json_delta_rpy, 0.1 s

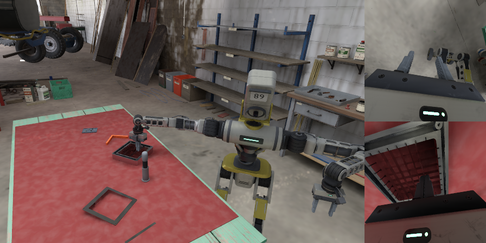R 6 -713 59, 8 0 -100, 9 100 1, 0. L 300 340 132, 0 0 -100, 0 -100 0, 56. Base. Camera 1256 -15 894, -87 -27 -40, -31 95 3

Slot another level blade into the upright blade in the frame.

{"right": {"position": {"x": 0.3, "y": 0.0, "z": -0.9}}}
